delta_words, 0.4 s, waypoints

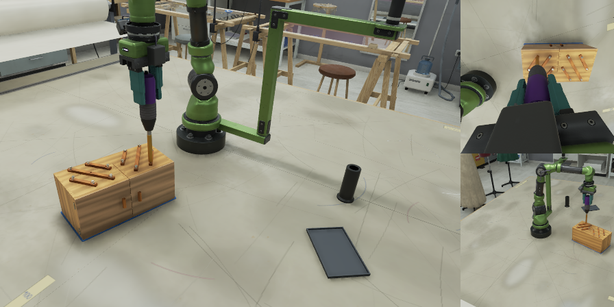R -164 292 730, 1 100 -2, -60 -1 -80, 37. Camera 1348, 3 51 86, 100 -6 0

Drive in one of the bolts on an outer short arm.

R right 1 down 2 near 1 ccw 1 close 10
